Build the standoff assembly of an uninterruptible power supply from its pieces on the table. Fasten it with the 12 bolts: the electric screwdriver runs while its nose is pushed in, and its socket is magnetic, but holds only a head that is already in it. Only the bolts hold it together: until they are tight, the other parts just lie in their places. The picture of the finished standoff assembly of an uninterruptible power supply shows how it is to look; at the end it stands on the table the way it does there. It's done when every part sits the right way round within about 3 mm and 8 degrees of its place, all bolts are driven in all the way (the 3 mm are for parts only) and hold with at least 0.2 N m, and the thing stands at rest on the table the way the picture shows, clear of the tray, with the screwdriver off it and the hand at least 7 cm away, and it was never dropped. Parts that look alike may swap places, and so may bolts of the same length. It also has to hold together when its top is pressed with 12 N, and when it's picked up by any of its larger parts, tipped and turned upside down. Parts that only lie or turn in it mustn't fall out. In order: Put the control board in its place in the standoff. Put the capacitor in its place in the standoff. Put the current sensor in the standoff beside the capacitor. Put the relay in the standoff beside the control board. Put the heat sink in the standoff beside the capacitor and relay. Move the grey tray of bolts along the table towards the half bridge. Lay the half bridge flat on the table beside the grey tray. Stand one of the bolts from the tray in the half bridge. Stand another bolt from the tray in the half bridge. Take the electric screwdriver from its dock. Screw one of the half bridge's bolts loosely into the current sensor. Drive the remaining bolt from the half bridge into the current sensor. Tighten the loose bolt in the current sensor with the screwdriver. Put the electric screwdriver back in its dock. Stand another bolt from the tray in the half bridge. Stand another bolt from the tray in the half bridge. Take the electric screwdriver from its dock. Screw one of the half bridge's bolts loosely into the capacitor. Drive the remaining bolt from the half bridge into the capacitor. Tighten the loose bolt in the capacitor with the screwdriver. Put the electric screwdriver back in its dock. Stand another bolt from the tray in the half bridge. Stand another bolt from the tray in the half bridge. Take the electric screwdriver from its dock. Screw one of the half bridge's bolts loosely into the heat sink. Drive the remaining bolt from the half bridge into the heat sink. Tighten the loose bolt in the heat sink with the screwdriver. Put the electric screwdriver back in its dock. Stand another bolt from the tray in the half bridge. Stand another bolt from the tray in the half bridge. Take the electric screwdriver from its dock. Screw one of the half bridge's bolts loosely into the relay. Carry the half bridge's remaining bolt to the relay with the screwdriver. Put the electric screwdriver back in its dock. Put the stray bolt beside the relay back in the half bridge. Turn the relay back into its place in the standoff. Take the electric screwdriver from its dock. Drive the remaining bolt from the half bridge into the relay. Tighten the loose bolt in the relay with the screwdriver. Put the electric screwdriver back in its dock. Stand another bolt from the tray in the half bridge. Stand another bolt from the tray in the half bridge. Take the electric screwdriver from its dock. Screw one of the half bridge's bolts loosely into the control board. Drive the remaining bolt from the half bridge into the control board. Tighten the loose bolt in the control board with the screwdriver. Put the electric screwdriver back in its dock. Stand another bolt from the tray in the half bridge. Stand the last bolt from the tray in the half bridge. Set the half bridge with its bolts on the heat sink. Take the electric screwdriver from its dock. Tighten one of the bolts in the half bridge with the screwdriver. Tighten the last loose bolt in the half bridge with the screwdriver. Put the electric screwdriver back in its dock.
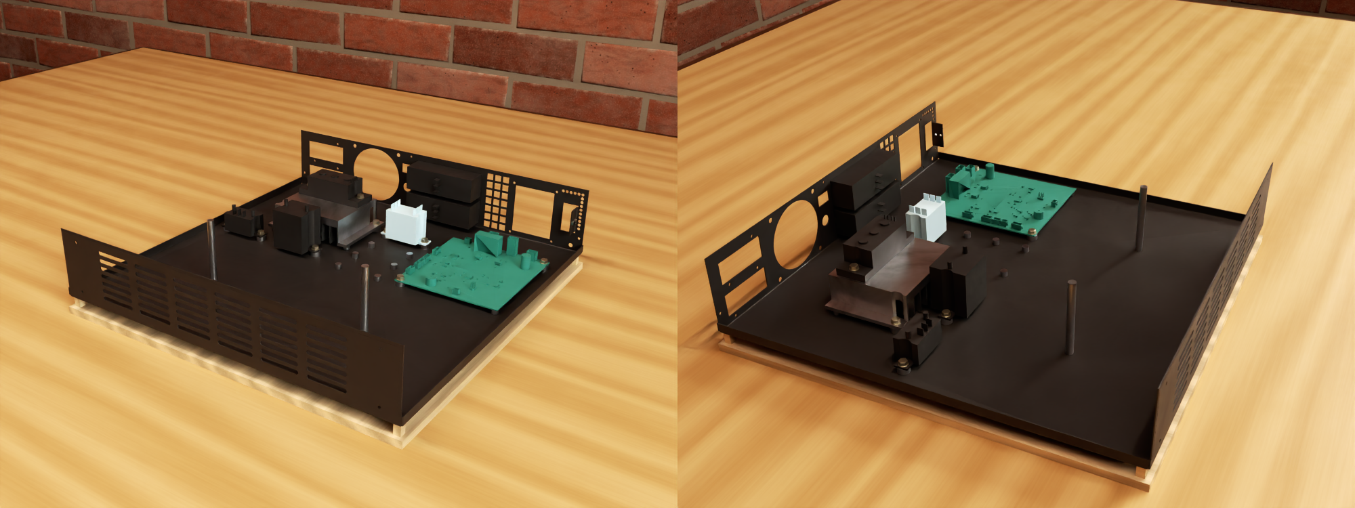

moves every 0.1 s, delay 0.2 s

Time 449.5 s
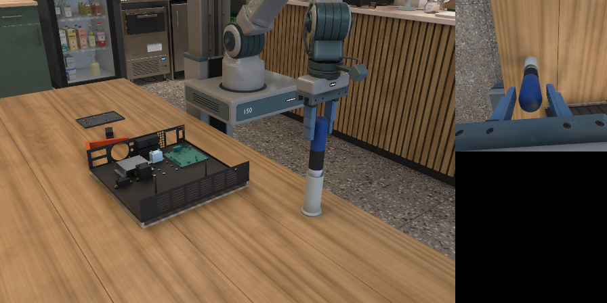C525 R549587451500600499420500440048e550498535

R495474505501502501500
R489481510502504501500
R480490517502506502503
R470500527503509503500
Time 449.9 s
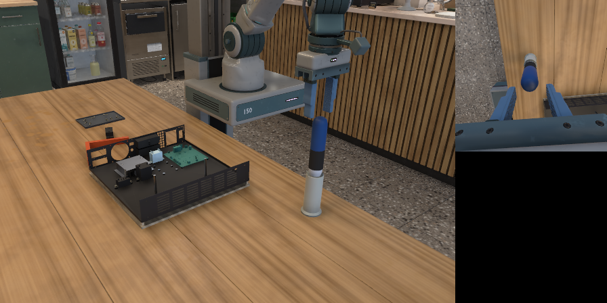C525 R548573452500600499419499442048e549495538

R465506534505511503493
R462511537506513503500
R460513538506513504496
R459513540506513504500e495489513
